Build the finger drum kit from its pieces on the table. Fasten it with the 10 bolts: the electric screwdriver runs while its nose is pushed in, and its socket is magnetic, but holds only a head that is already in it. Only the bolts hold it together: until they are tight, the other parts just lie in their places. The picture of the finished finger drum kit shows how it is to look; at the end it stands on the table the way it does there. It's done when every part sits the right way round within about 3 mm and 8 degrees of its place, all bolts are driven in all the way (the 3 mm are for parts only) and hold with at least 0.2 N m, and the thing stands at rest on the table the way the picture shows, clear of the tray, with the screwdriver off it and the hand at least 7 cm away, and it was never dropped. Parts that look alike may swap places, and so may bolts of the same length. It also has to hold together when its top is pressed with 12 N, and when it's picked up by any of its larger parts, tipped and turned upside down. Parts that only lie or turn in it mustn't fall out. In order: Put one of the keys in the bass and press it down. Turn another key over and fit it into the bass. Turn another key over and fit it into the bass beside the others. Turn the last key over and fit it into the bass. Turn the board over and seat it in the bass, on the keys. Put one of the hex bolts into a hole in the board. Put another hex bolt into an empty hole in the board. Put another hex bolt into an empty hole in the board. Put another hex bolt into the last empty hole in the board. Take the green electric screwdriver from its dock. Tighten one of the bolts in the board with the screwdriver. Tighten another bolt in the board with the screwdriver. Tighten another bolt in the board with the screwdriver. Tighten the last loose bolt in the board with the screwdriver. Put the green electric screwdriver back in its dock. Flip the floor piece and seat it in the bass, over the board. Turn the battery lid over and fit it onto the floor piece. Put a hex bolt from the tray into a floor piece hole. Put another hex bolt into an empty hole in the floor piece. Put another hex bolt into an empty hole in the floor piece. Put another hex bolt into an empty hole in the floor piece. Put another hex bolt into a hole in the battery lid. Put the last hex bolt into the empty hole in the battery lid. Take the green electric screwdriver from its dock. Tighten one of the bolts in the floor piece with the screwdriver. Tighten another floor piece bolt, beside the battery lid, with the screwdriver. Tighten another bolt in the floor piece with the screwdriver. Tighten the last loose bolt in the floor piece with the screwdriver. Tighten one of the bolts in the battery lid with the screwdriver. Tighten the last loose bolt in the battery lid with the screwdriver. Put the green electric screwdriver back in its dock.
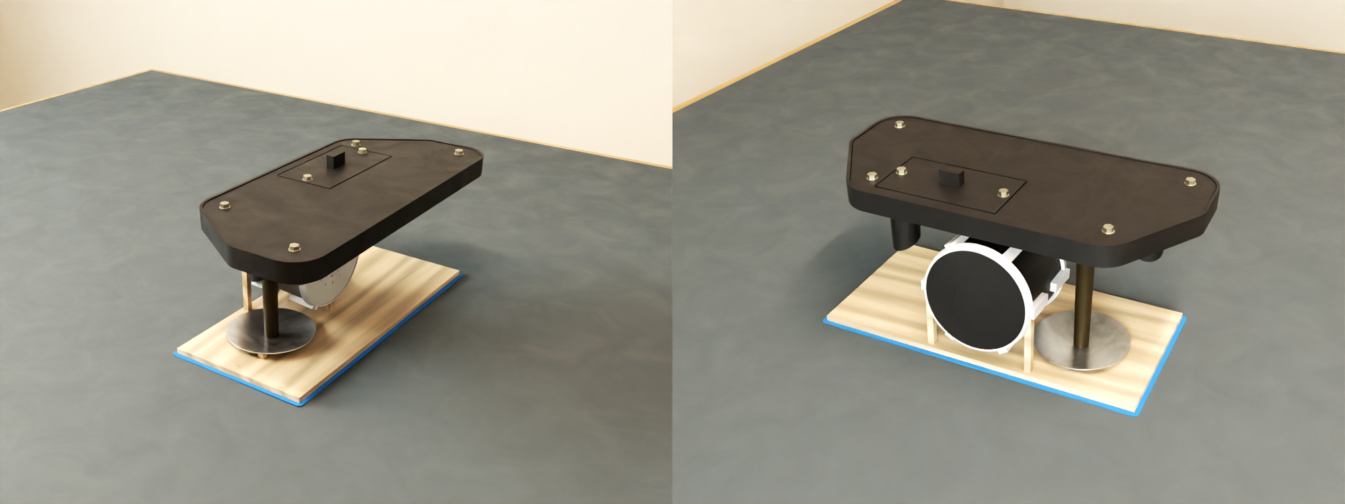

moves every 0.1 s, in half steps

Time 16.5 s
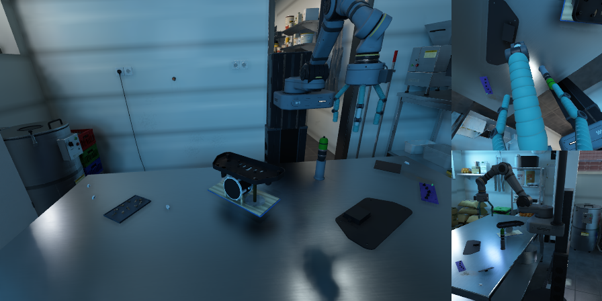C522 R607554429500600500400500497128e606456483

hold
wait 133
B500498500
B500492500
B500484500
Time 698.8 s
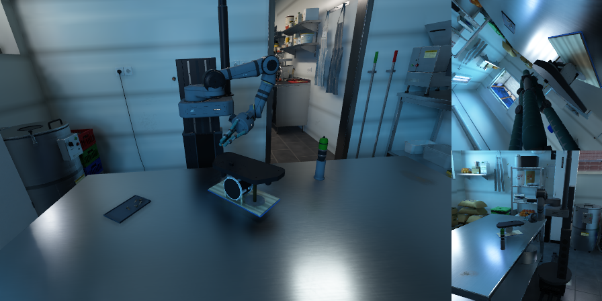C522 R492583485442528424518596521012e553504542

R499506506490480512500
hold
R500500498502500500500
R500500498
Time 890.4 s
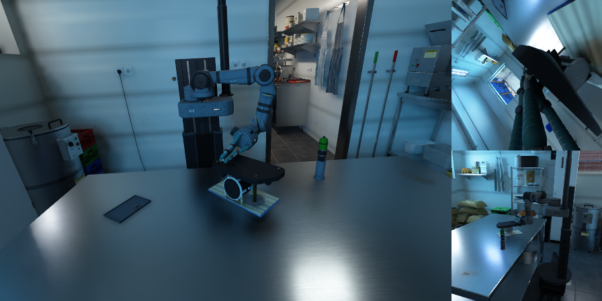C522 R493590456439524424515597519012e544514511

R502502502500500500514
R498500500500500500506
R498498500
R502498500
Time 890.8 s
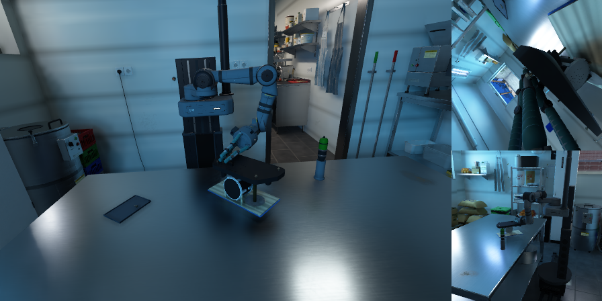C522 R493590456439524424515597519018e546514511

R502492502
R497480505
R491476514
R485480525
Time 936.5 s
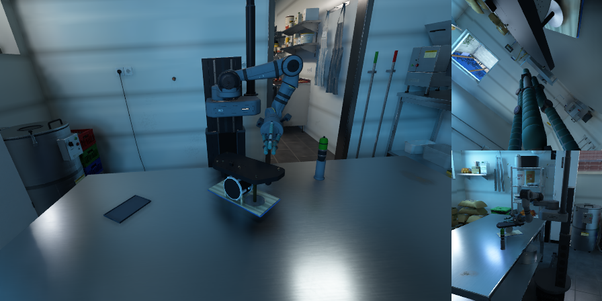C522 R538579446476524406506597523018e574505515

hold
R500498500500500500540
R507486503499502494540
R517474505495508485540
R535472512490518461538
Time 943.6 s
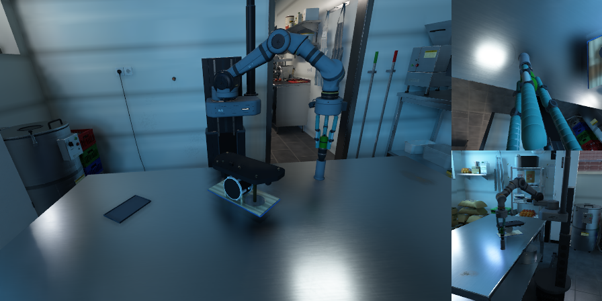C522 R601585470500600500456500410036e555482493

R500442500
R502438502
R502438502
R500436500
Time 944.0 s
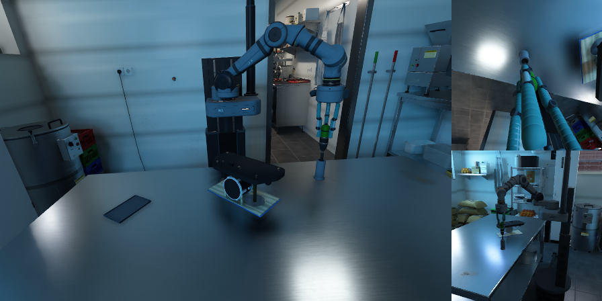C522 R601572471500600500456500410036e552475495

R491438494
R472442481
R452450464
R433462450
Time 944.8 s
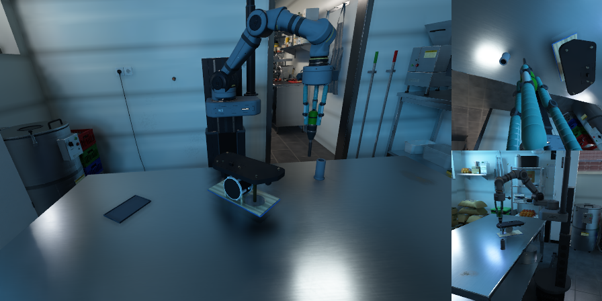C522 R579554454501600500457500410036e534465490

R419478440
R419480440
R420480442
R424482443
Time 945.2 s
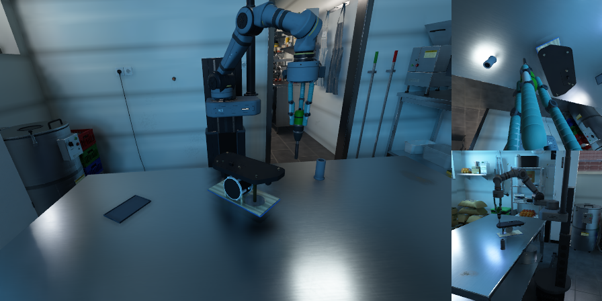C522 R561550441501600500457501410036e523464485

R431486448
R440490455
R450494465
R470502479
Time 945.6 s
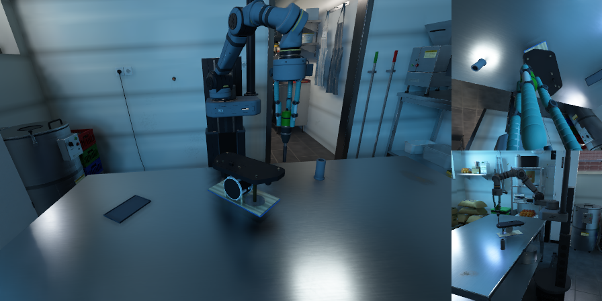C522 R547548431500600501456501410036e516465480

R486508489
R495506495
hold
hold
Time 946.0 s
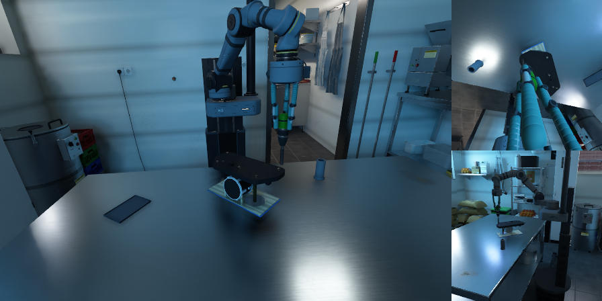C522 R545549429500600500456500410036e516465479

hold
hold
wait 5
R498502502
R497506507e492504502
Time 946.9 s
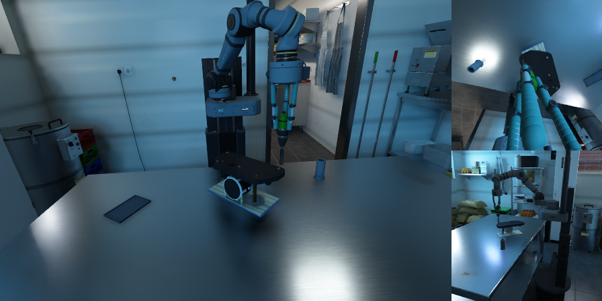C522 R545550430500600500456500410036e516465479

R497506507
R495506507
R497506507
R497506507
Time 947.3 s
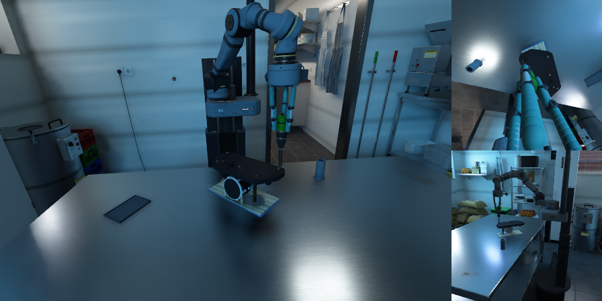C522 R545552431500600500457500410036e514466480

R497506507
R497506507
R498504502500500502500
R500506502
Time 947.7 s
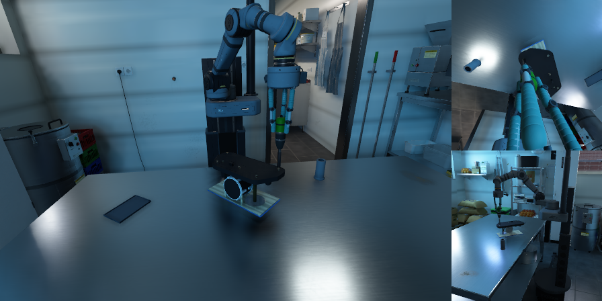C522 R544553432499600500456500410036e514466480

R502508502
R500508502
R498498502
hold
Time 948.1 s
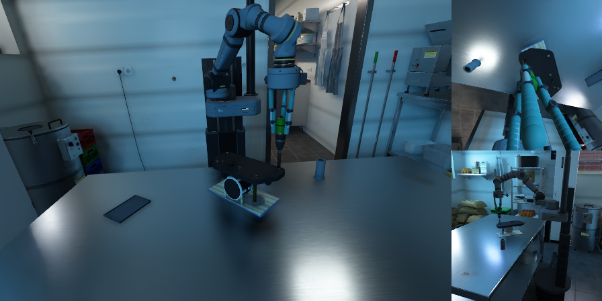C522 R544554432499600500456500410036e514466480

hold
hold
hold
R500498500
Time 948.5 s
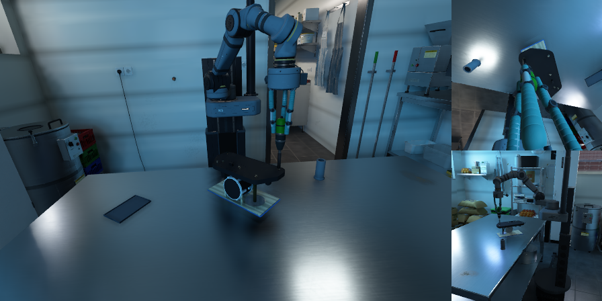C522 R544554432499600500456500410036e514466480

hold
hold
R498502500
R498506500
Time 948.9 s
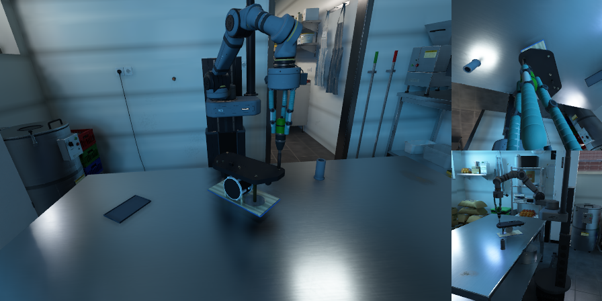C522 R544554432499600500456500410036e514466480

R498510500
R500510500
hold
R498508502
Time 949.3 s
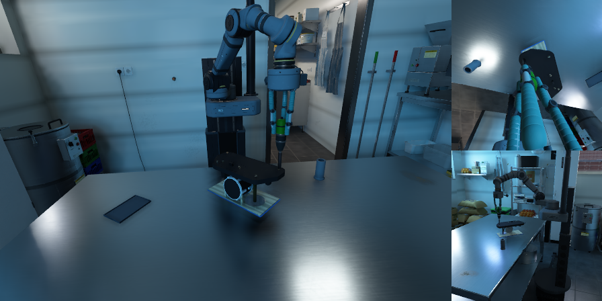C522 R545555432500600500456500410036e514466480

hold
R493508503
hold
R496508499
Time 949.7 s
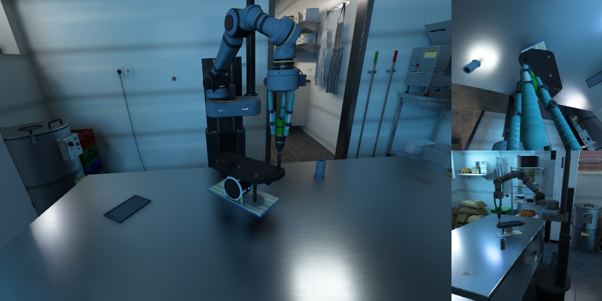C522 R544555432500600500456500410036e513466480

R498508498
R499508496
R502508498
R502508500
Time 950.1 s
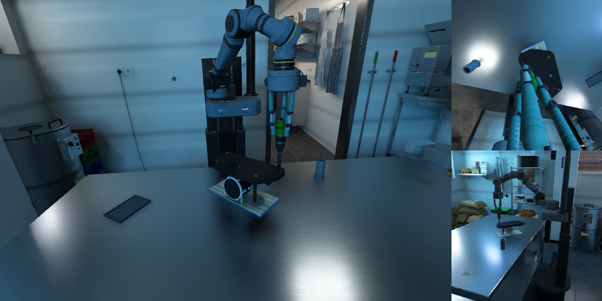C522 R544556431500600501456500410036e514467479

R501508504
hold
R498508502
R496508501
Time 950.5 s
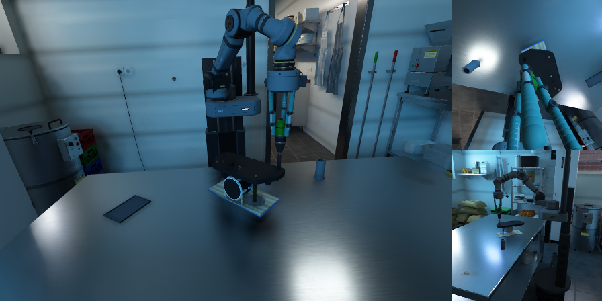C522 R544556432499600499456499410036e514466480

hold
R498508500
hold
hold
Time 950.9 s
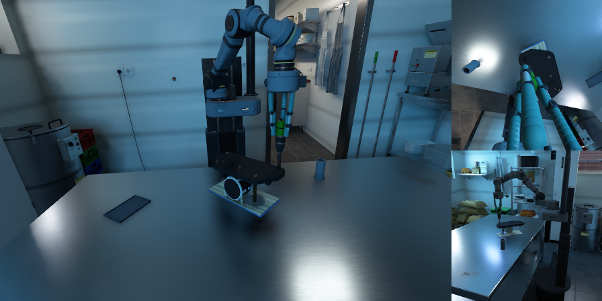C522 R544556432500600500456500410036e514466480

hold
hold
Re514488499
hold
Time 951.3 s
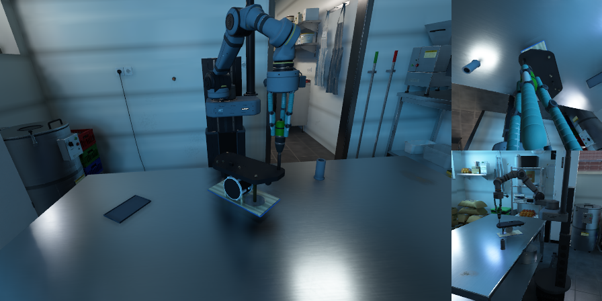C522 R544556432501600500456500410036e515465480

R500508502
hold
R498508500502500500500
R498508500
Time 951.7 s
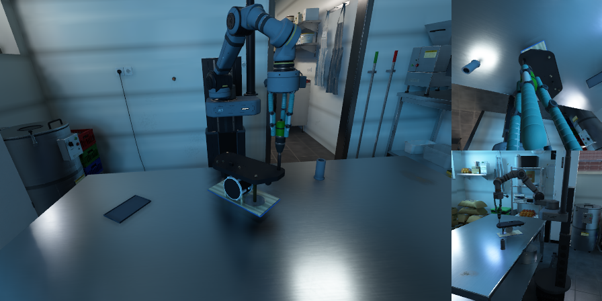C522 R544557432500600500456500410036e516464480

hold
R498508500
R498510500
hold
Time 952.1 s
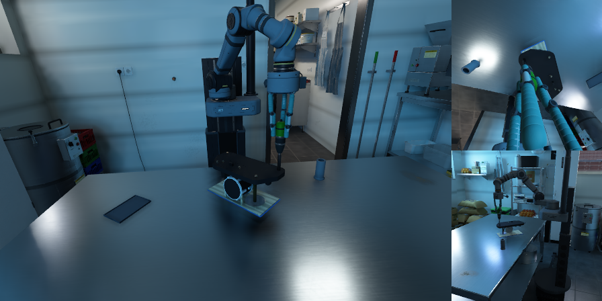C522 R544557432500600500457500410036e516465480

hold
hold
hold
R498510500
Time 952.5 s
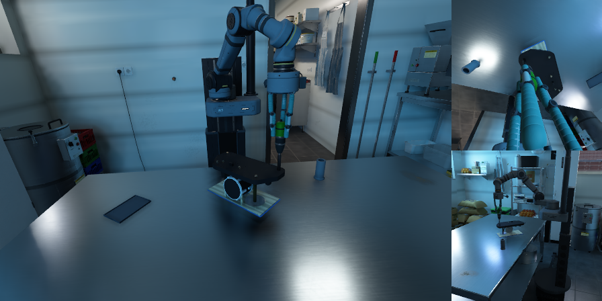C522 R544557432500600500456500410036e515465480

hold
hold
hold
hold
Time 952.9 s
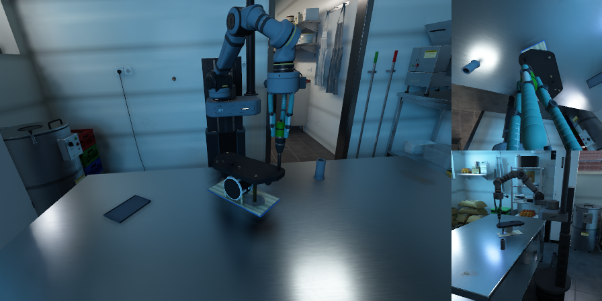C522 R544557432500600500456500410036e515465480

hold
hold
hold
hold
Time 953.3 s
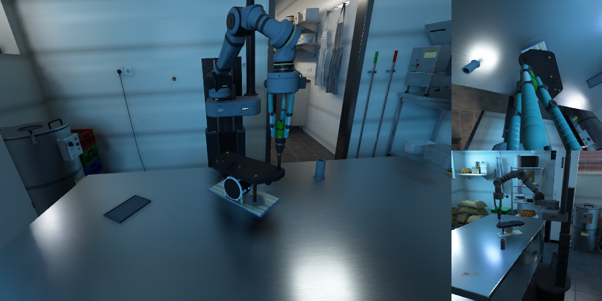C522 R544557432500600500456500410036e515465480

Re512496500
R498506500
R500498502
R500492502
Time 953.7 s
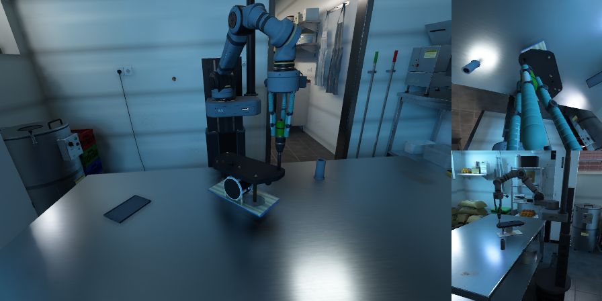C522 R544556432500600500456500410036e517464480

hold
R498502500
R500510502
R500516502
